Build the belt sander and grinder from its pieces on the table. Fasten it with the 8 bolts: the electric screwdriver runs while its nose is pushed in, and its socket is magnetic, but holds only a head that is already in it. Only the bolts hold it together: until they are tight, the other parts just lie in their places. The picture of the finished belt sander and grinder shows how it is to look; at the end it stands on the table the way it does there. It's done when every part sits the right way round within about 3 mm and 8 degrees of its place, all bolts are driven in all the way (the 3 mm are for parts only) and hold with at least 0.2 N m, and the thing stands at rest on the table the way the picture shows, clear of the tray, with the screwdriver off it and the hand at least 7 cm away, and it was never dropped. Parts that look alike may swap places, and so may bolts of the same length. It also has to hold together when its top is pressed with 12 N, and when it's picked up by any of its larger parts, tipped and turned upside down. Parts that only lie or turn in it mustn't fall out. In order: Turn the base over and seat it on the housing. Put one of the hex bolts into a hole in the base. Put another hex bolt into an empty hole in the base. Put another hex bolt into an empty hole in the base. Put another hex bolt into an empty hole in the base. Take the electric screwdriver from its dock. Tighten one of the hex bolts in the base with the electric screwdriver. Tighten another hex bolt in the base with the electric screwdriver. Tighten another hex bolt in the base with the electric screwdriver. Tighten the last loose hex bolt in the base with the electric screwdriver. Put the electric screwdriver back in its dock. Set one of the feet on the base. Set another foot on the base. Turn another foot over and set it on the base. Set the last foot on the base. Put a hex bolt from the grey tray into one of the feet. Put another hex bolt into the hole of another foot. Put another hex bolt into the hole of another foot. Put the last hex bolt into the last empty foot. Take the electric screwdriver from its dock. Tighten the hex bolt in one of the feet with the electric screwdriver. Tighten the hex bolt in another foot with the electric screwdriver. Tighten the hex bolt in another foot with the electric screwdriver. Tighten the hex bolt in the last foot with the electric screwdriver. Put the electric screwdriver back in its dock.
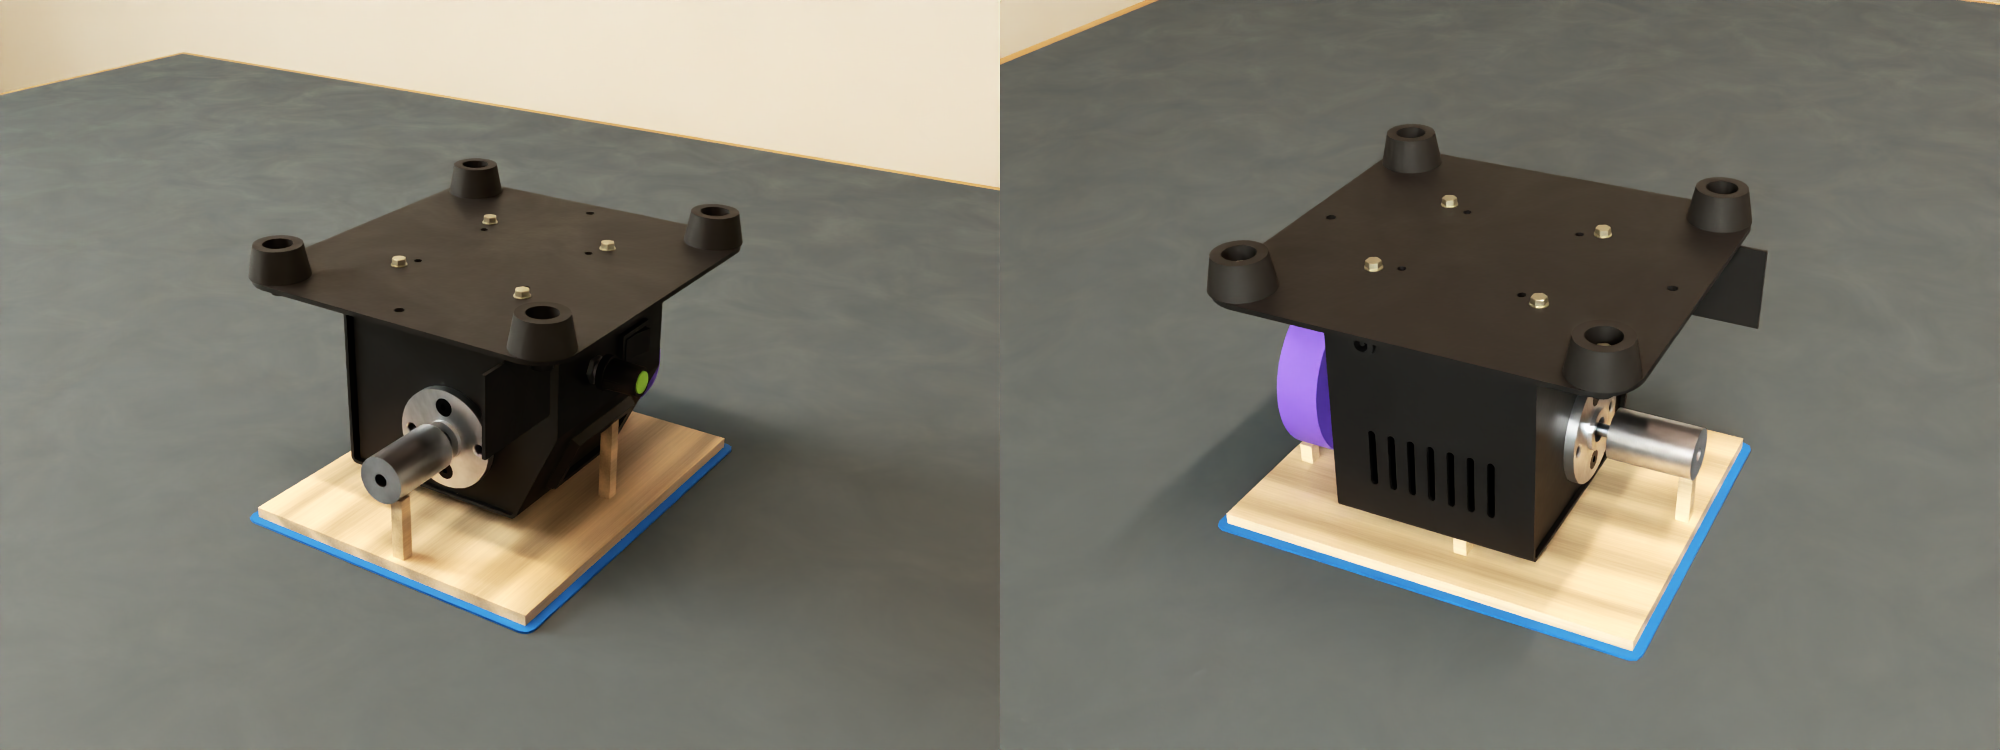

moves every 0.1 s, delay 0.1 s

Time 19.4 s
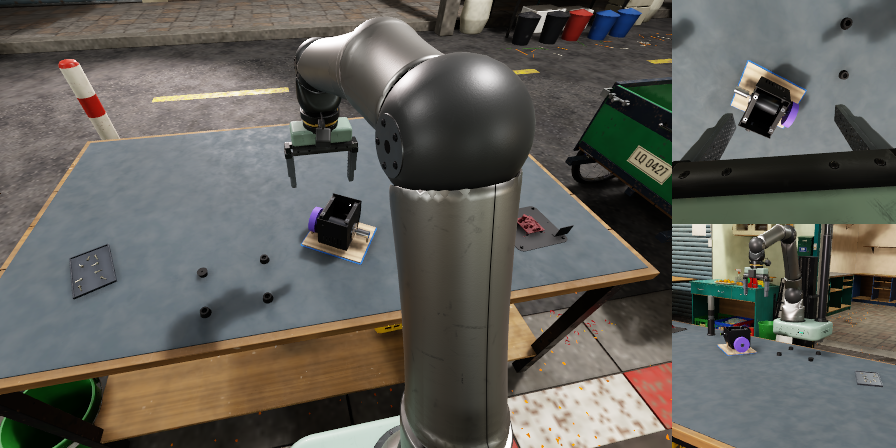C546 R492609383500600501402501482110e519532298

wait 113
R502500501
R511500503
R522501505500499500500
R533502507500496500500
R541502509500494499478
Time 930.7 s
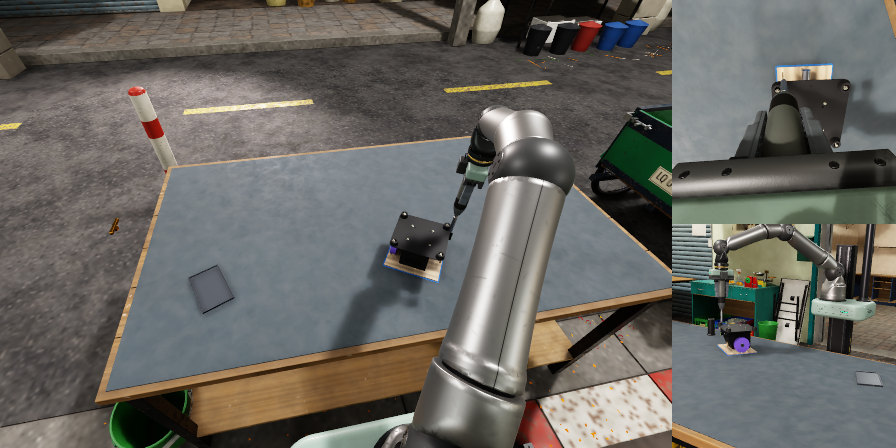C546 R590653419497600502467501406035e565569336

hold
hold
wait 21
R500497500
R500494499
R500493499
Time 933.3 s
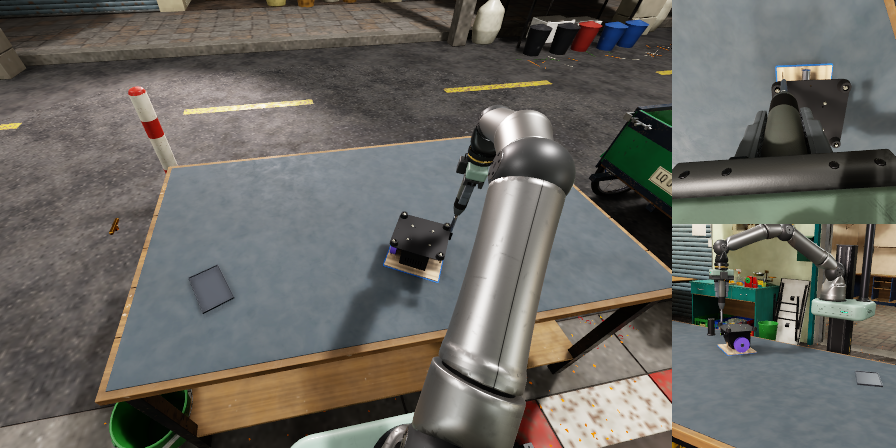C546 R590652419497600502467501406035e565569336

R500493499
R500494500
R499495502
R498496504
R498496504
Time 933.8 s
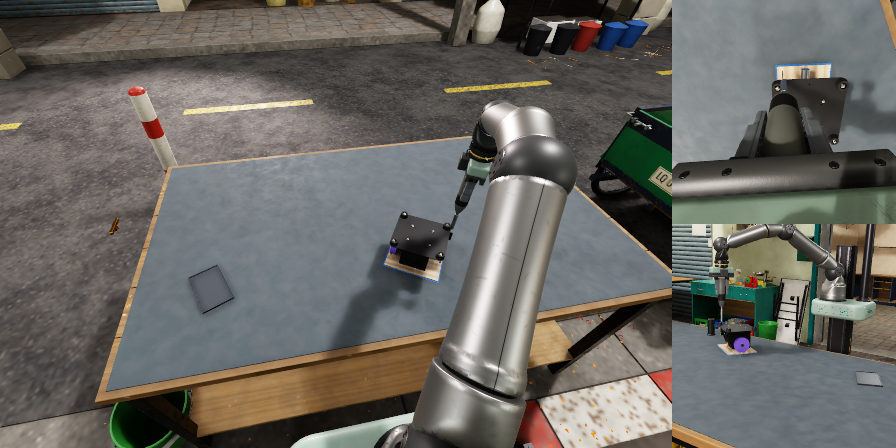C546 R590649420497600502467501406035e565569336

R498496504
R498497505
R498499505
R498500504
R497499504
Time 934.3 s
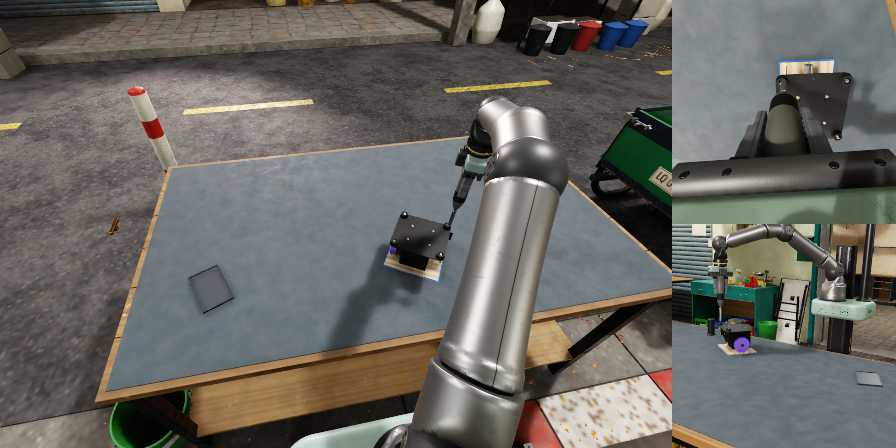C546 R589649422497600502467501406035e564571337

R498498504
hold
R500499500
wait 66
R500499499
hold
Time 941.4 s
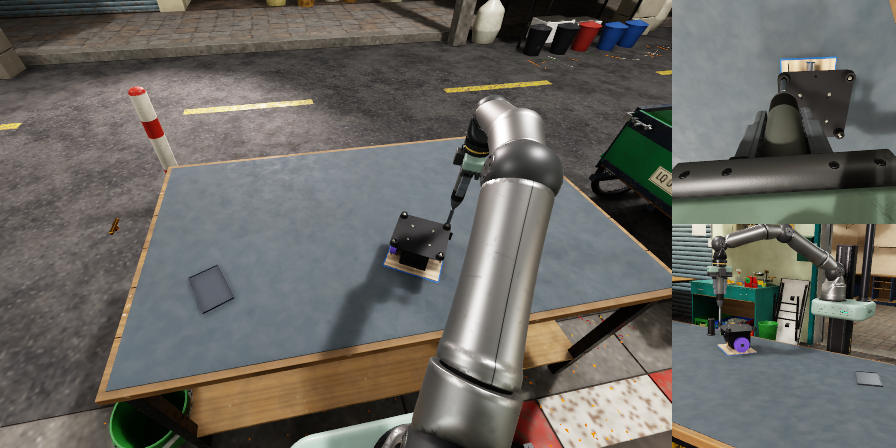C546 R588649423497600502467501406035e564571338

R500498499
R500498499501500500500
R500499499
hold
hold
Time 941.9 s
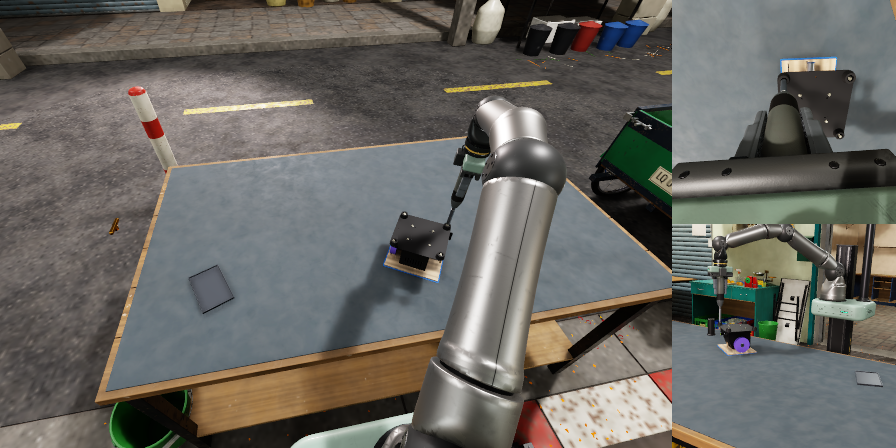C546 R588649423497600503467502406035e564570337

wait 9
R500499499
R500500499
R500500500
R500500500
R500500500
R500500500
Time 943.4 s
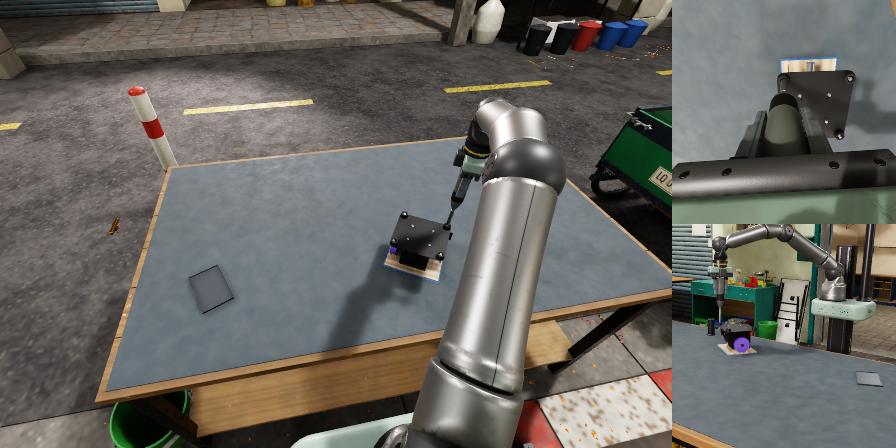C546 R588649423497600503467502406035e564571337

R500500500
R500500500
R500500500
R500501500
hold
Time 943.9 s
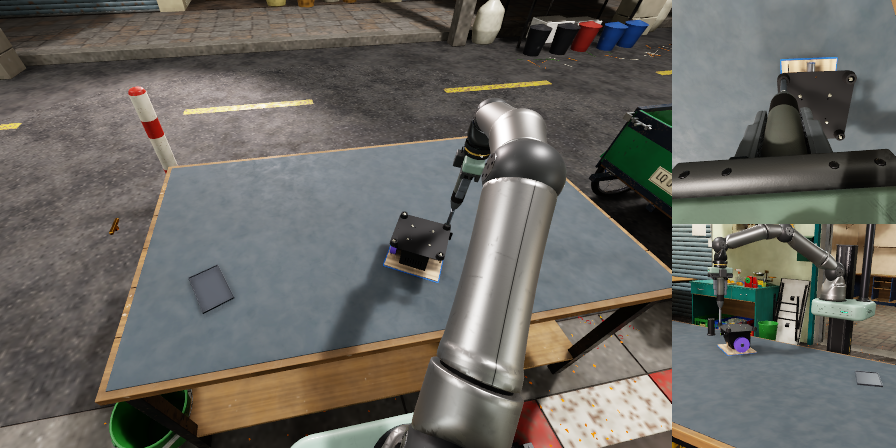C546 R588650423497600503467502406035e564571338

R500501499
hold
hold
hold
hold
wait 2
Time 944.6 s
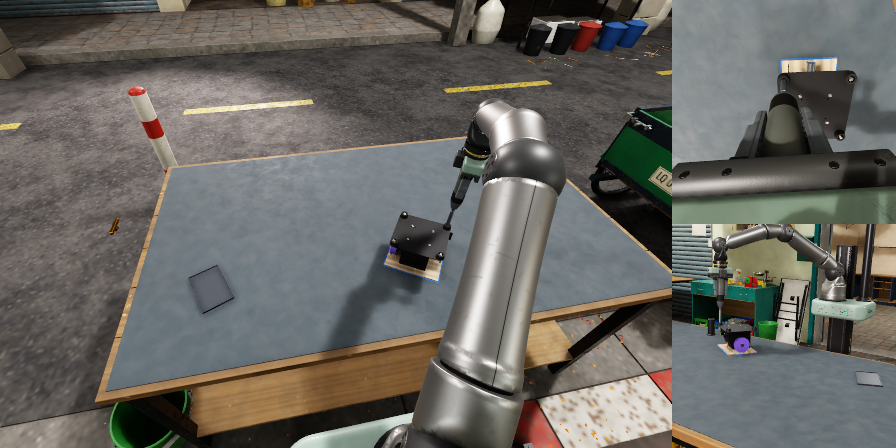C546 R588650423497600503467502406035e564571337

hold
hold
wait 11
R500498500
R500497500
R500496499
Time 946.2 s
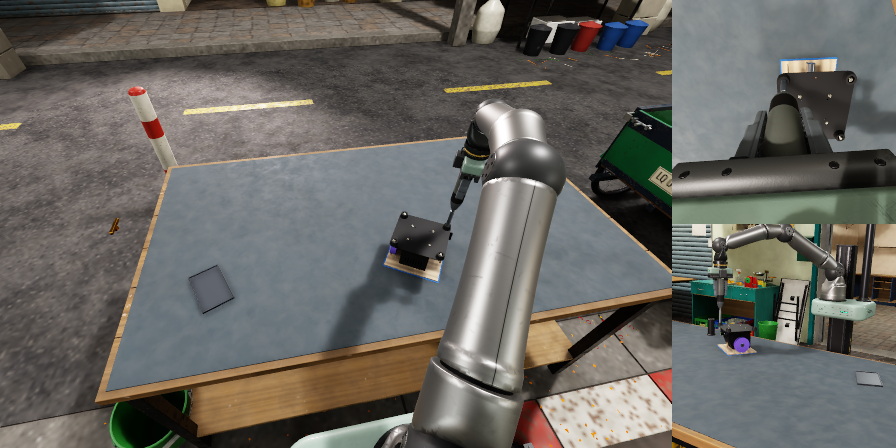C546 R588650423497600503467502406035e564571337

hold
R500498500
hold
hold
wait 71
R500499501500500499500
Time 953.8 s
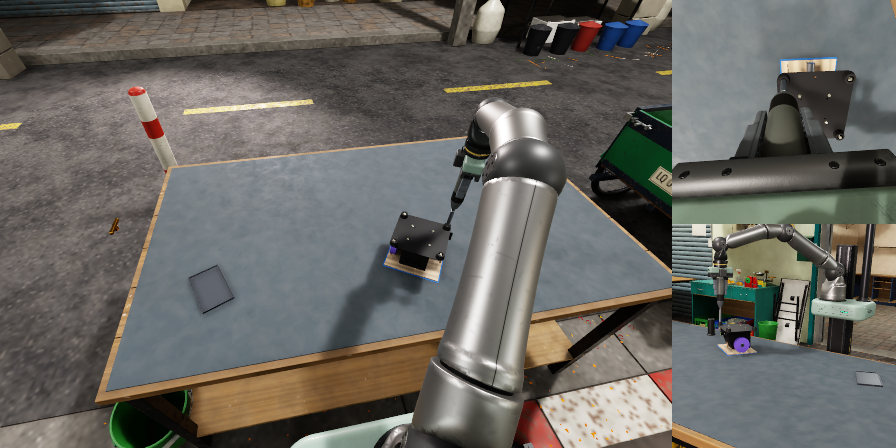C546 R588649423497600503467502406035e564570337

R499499501
R499499501
R500498500499500500500
hold
hold
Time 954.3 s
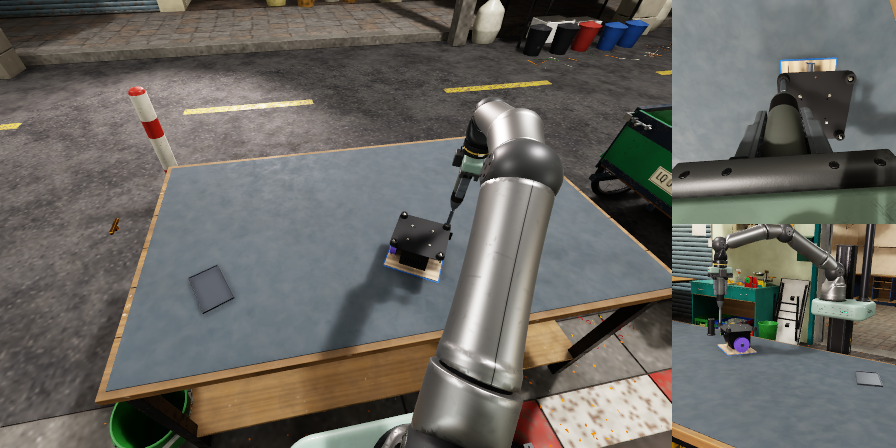C546 R588650423497600502467501406035e564571338

hold
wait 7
R500499500501500499500
R499499499
hold
hold
